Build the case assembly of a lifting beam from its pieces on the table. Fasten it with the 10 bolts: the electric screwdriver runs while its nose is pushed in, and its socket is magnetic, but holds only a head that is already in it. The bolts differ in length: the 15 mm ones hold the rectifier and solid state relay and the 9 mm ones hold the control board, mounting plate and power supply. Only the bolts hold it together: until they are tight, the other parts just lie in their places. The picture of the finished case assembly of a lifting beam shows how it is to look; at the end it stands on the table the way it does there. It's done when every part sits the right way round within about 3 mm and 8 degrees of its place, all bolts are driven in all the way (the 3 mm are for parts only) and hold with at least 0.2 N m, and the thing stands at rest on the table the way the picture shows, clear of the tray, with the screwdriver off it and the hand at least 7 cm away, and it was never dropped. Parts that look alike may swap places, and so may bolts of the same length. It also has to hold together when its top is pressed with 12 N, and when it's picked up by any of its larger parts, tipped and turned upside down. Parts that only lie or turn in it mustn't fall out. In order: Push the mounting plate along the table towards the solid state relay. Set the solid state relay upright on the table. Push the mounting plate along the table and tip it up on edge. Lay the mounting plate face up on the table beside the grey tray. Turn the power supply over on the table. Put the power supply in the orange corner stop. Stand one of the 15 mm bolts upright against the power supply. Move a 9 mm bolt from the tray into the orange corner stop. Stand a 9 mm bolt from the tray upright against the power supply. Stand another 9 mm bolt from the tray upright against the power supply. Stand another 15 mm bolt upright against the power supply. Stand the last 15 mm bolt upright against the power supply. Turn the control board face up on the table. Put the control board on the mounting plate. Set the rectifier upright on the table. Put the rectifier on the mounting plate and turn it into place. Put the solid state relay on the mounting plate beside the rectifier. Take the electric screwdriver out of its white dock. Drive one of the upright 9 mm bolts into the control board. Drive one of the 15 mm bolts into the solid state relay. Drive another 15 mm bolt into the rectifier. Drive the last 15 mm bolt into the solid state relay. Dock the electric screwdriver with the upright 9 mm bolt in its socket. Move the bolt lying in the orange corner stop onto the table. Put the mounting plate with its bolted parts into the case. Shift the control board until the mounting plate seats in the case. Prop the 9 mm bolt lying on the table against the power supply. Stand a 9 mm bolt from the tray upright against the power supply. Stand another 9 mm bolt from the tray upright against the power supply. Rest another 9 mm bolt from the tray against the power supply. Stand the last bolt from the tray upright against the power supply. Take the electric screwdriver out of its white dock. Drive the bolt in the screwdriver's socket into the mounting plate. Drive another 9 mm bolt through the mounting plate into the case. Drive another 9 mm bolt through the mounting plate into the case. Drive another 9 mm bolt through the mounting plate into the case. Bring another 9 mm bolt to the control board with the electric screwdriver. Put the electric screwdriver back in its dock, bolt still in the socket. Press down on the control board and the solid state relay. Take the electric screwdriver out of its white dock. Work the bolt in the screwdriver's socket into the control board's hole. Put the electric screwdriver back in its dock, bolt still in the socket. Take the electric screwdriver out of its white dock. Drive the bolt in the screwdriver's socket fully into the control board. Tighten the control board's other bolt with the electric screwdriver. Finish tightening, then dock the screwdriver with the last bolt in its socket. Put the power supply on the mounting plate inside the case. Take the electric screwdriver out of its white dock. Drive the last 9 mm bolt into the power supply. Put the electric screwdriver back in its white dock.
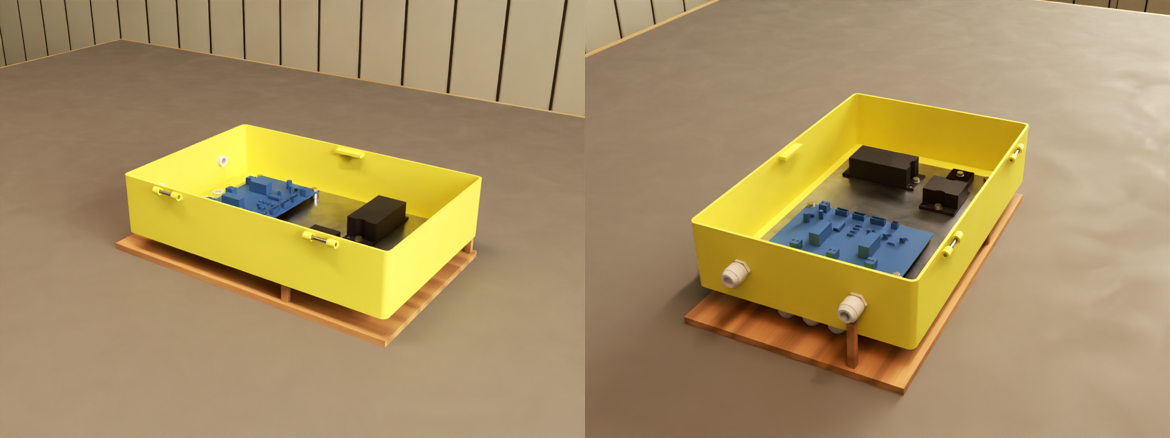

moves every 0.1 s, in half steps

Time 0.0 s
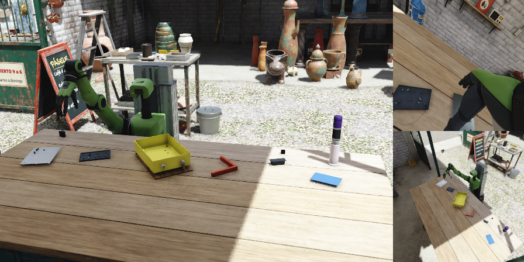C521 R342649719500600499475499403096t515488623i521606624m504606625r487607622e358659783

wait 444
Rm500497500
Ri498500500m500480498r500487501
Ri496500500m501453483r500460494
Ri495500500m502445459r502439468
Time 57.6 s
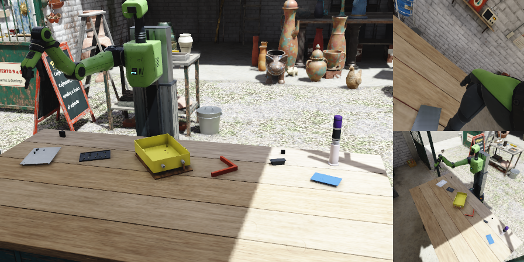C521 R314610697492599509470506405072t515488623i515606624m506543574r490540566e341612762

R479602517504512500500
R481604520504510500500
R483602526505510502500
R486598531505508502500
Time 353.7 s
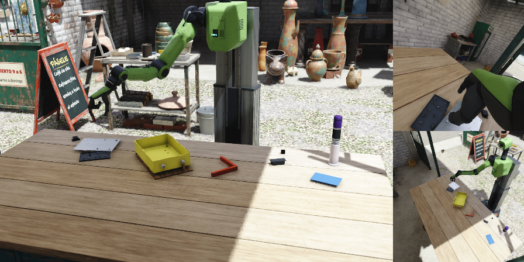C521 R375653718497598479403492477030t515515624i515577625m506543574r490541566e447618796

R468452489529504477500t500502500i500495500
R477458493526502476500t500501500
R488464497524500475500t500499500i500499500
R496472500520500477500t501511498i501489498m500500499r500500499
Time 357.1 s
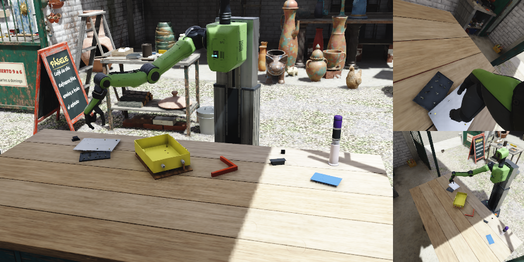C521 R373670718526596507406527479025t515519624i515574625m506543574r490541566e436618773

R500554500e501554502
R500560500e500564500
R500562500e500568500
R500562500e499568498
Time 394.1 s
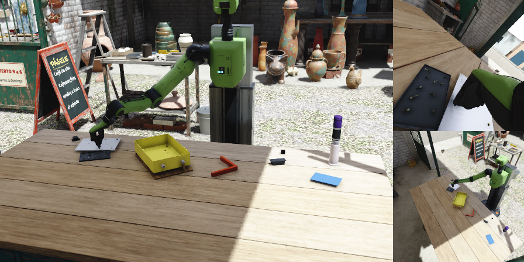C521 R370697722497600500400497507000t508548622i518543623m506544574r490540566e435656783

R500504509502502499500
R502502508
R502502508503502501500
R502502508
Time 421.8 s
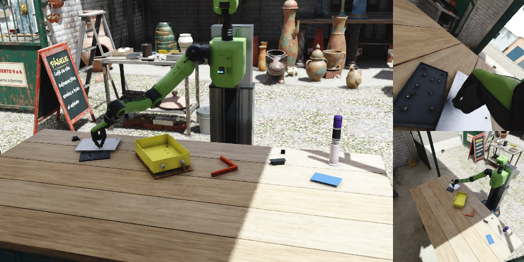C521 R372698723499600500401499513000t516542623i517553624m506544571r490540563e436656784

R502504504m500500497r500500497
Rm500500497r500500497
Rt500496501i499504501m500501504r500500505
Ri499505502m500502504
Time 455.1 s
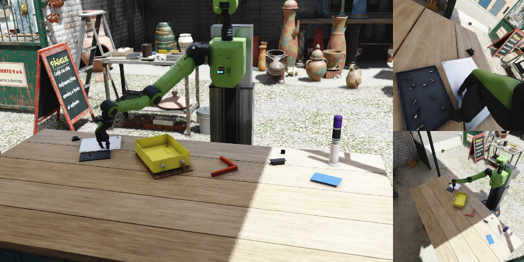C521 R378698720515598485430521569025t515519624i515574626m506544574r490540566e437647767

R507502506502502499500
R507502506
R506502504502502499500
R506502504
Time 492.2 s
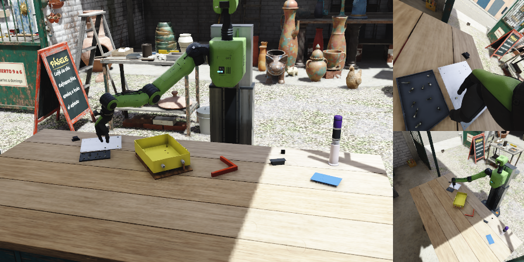C521 R378689720515598486431521570025t515519624i515575625m506544574r490540566e436645768

R500456500e500454500
R502448499e500446500
R502444499e500442500
R500448500e501444502
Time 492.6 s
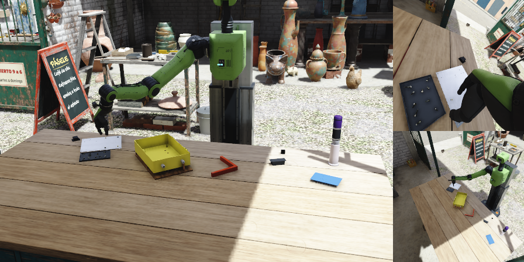C521 R379678720515598486431521570025t515519624i515575625m506544574r490540566e435635768

R500458500e501452502
R500474500
hold
hold
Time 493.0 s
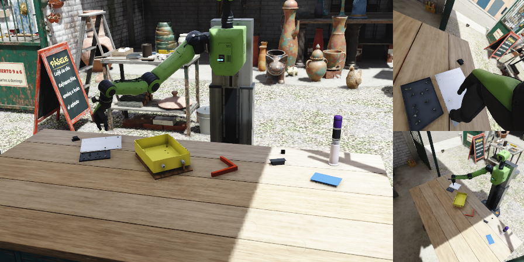C521 R379674720515598486431521570025t515519624i515575625m506544574r490540566e436629768

hold
hold
hold
hold
R500494500t500499500i500501500
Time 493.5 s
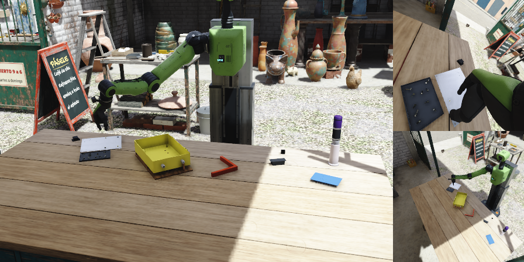C521 R379674720515598486431521570025t515519624i515575625m506544574r490540566e435629768

R500484500
R500474500
R500468500
R500472500
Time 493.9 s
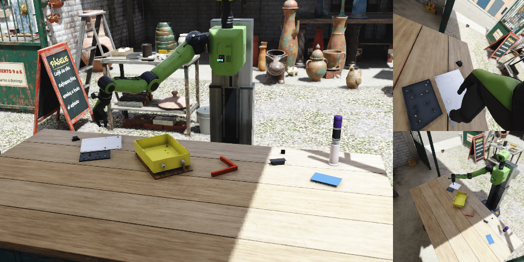C521 R378668720515598486431521570026t515518624i515576625m506544574r490540566e435628768

hold
hold
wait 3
B500500501
R505498496500500500500 B500500507
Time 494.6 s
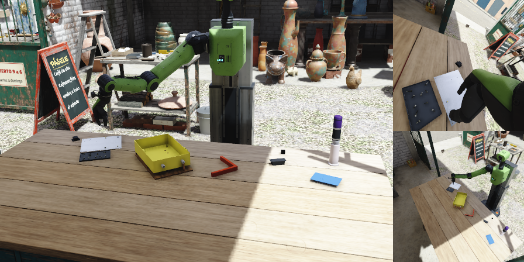C521 R378668720515598486431521570026t515518624i515576625m506544574r490540566e434628767

R513500485497498499500 B500500515
R523500474496494500500 B500500524
R528500467495492498500 B500500532
R532500465496490497500 B500500541
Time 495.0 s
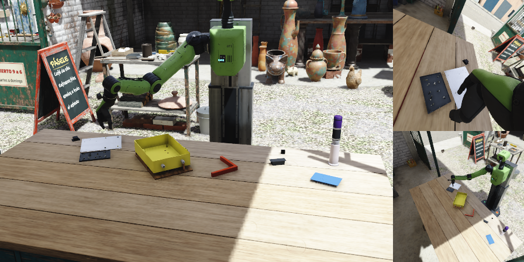C521 R388668706517597485425523562026t515518624i515576625m506544574r490540566e439629759

R533500467495492498500 B500500549
R532500469495492498500 B500500555
R531500472496492497500 B500500562
R528498476496492497500 B500500567
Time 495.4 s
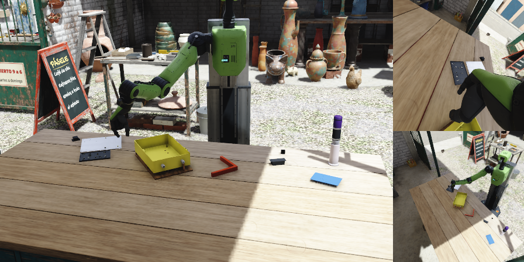C521 R414668678522596486414526544026t515518624i515576625m506544574r490540566e452630742

R529500477496494497500 B500500573
R526500481498494496500 B500500577
R524500486498494496500 B500500581
R522500490 B500500584
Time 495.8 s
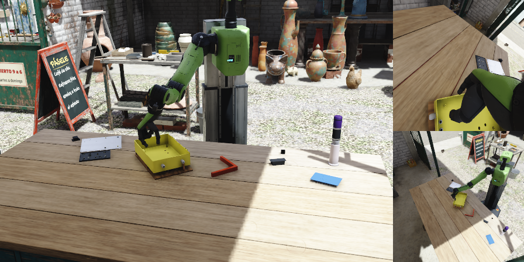C521 R453668651528596491406529520026t515518624i515576625m506544574r490540566e473630723

R521500492499496498500 B500500586
R515498495499498498500 B500500587
R512498497499498498500 B500500588
B500500587
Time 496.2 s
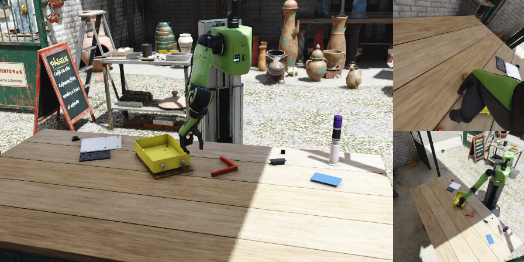C521 R499668633531595499405531494026t515518624i515576625m506544574r490540566e500630708

R502500499 B500500585
R496500500 B500500583
R492500502498502501500 B500500580
R487498502499502503500 B500500576
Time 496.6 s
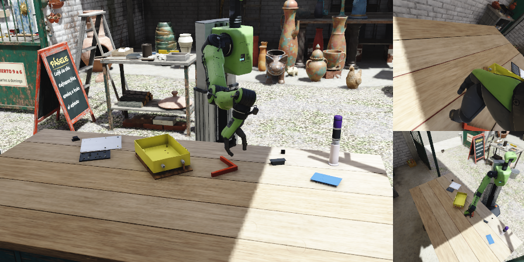C521 R543668628530595506409530472026t515518624i515576625m506544574r490540566e526630701

R482498500501504502500 B500500571
R476498496501504502500 B500500565
R471500494499506503500 B500500559
R468500493500506504500 B500500553
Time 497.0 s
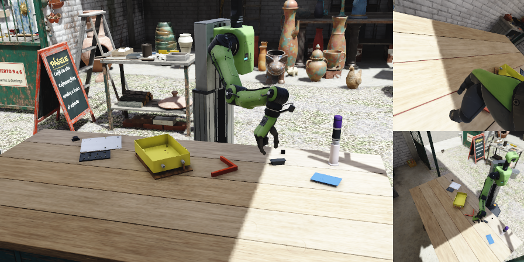C521 R574668630527596510414528457026t515518624i515576625m506544574r490540566e545630699

R468500493500506504500 B500500545
R464498490498508505500 B500500537
R459500488498508505500 B500500529
R457500485498508505500 B500500521
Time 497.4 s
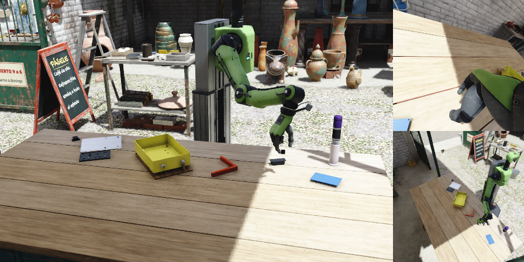C521 R587668632523597511416525452026t515518624i515576625m506544574r490540566e555630698

R457500483500508504500 B500500512
R457498483500508504500
R460498486500508504500
R469498490500506504500
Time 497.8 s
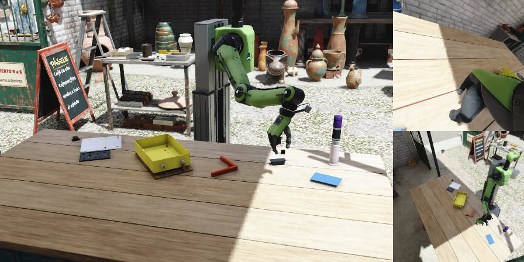C521 R583668629519598510413522455026t515518624i515576625m506544574r490540566e554628697

R482500495499504503500
R492500497
hold
hold
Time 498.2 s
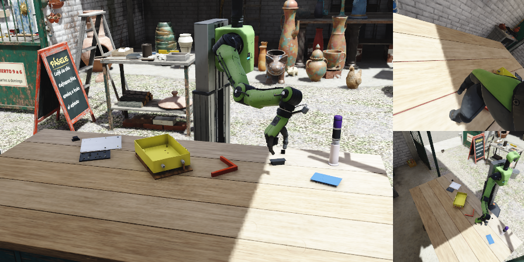C521 R580668628518598509412521457026t515518624i515576625m506544574r490540566e552628696

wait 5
R500496500
R500492500
R500492500
hold
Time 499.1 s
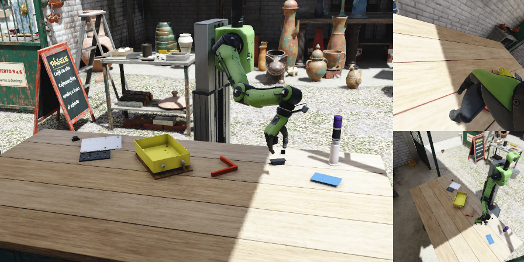C521 R580667628518598509412521457026t515518624i515576625m506544574r490540566e552628696

hold
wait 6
R496500497497500499500
R488500488489498501500
R476502478481494502500
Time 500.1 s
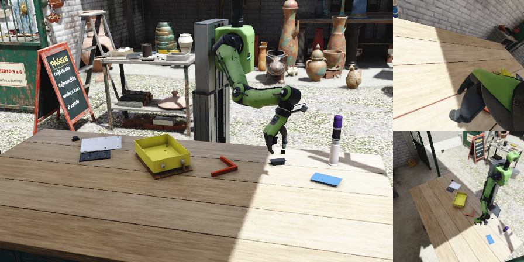C521 R578667626518598505413518455026t515518624i515576625m506544574r490540566e551628696

R468504471475492503500
R467506467470490503500
R467506467469486504500
R468508469467484505500
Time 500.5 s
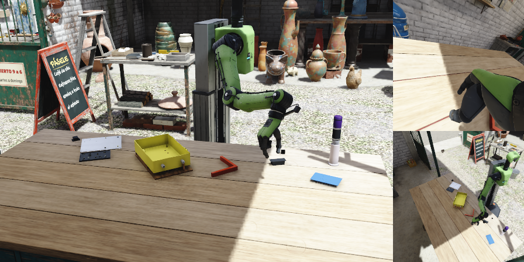C521 R571668619516598486417506445026t515518624i515576625m506544574r490540566e541633698

R470508474466482503500
R475508481468480502500
R481508487470478501500
R486510493471478500500
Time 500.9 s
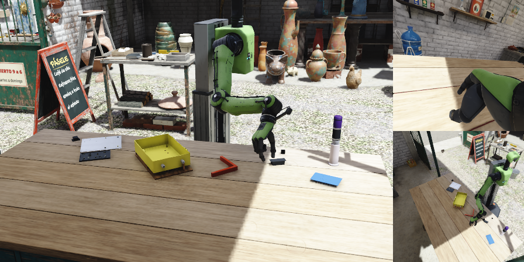C521 R566669614519592467426491434026t515518624i515576625m506544574r490540566e527637701

R490512502473476499500
R495512509474472497500
R501512515478470495500
R505514524481468493500
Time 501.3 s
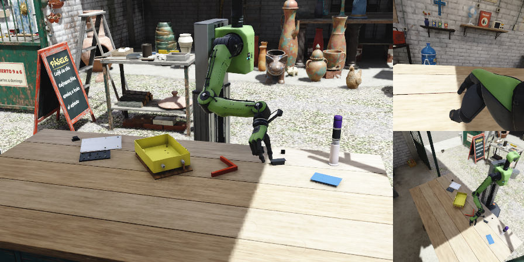C521 R566671616529585456440480423026t515518624i515576625m506544574r490540566e511638705

R510516531485468492500
R512516534489466490500
R512516539492466488500
R512518545497466488500
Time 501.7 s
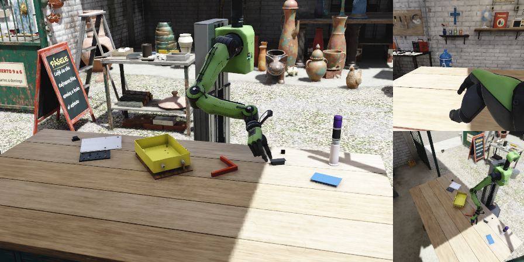C521 R568674624545579459458478412026t515518624i515576625m506544574r490540566e497632707

R514520553501464488500
R515520559506464490500
R515522568509464491500
R513526574514466493500
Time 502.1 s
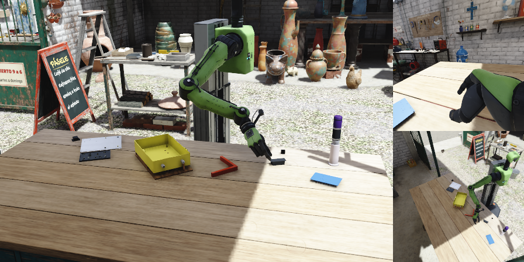C521 R572678637559577476480484403026t515518624i515576625m506544574r490540566e488622707

R511530579517468494500
R509532584520468495500
R508536587521468497500
R504538584520470495500
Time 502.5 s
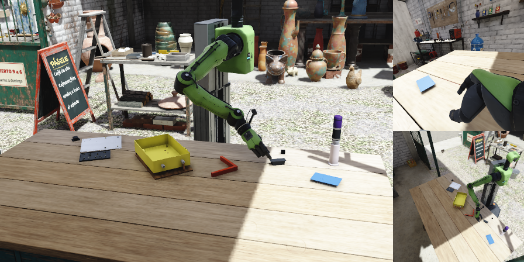C521 R574685655564577500502498400026t515518624i515576625m506544574r490540566e484615706

R501540577516474492500
R499542563511478490500
R497540546505484491500
R498536532500490491500
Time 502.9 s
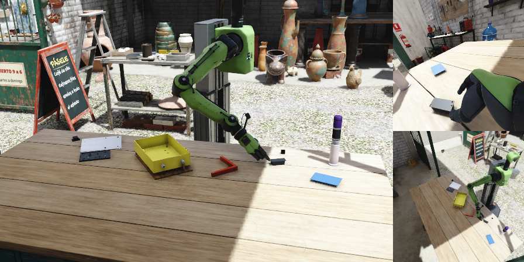C521 R574694668568572514516504401026t515518624i515576625m506544574r490540566e481620712

R500530520499496494500
R501524511497498495500
R500518504498500496500
R499514503
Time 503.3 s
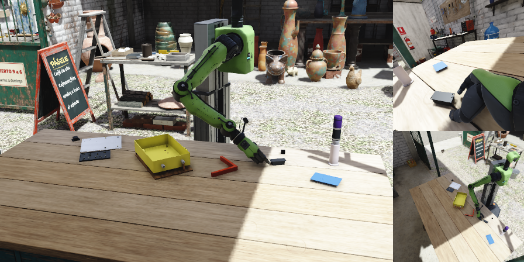C521 R574698670570570514517502402026t515518624i515576625m506544574r490540566e480628718

hold
hold
hold
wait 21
R502500499500500500500
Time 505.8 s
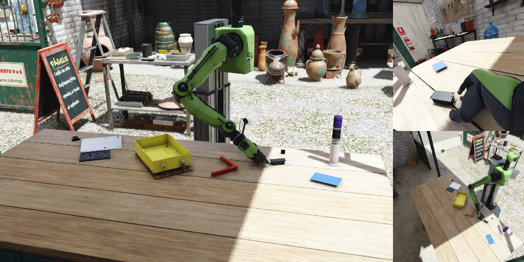C521 R574699670570570514517502402026t515518624i515576625m506544574r490540566e480629719

R505502497497502499500
R512504497496504500500
R519506498495506498500
R525506497495506498500
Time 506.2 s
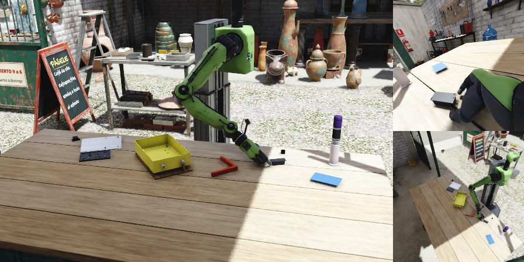C521 R577700669572569510514499401026t515518624i515576625m506544574r490540566e482633721

R525506497495506498500
R523504498495504498500
R517504499
R513502500497502499500
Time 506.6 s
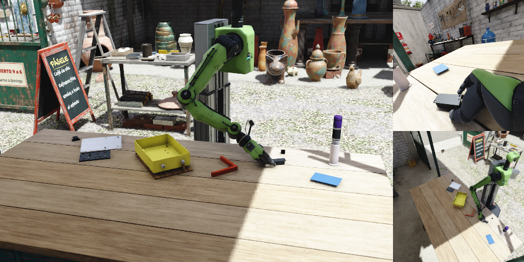C521 R581700669572569506512496401026t515518624i515576625m506544574r490540566e485640725

R509502500
R509502500
hold
R503500501500500500500
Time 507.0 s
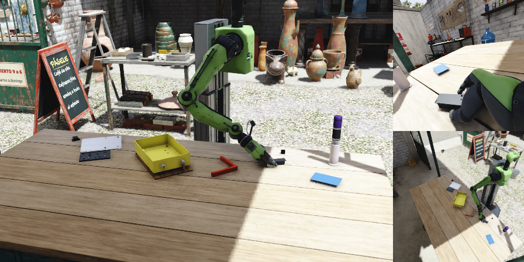C521 R583701669573569505511495401026t515518624i515576625m506544574r490540566e486642726

R500500500
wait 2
Rt500503500i500497500
Rt500505500i500496500
Ri500496500
Rt500504500i500496500
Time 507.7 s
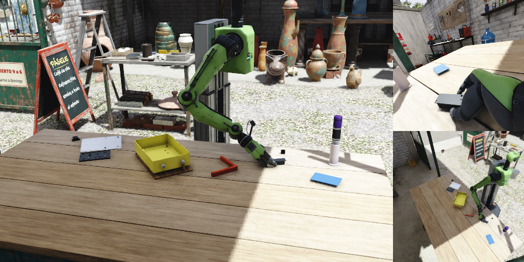C521 R582701669573569505511495401020t516523624i515572625m506544574r490540566e486642726

Rt500503500i500496500
Rt500503500i500496500
Rt500504500i500496500
Rt499504500i499496500
Rt500499500i500496500
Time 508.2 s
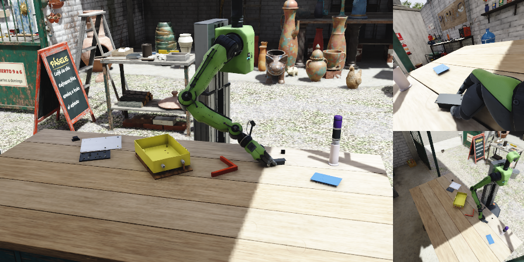C521 R582701669573569505511495401015t515526624i515567625m506544574r490540566e486642726

Rt500502499i500498499
Rt500507498i501494498m500500498r500500498
Rt500512497i501491497m500500497r500500497
Ri501491498m500500497
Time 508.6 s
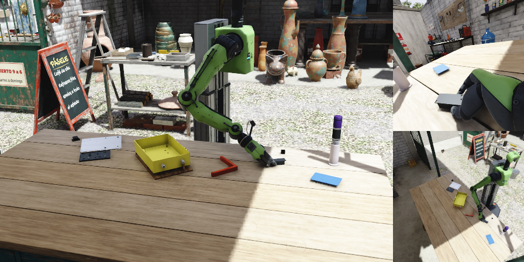C521 R582701669573569505511495401013t515527624i515566625m506544573r490540564e486642726

Rt501510498m500500497r500500497
Rm500500497r500500497
Rm500500497
Rm500500497r500501497
Rm500500497
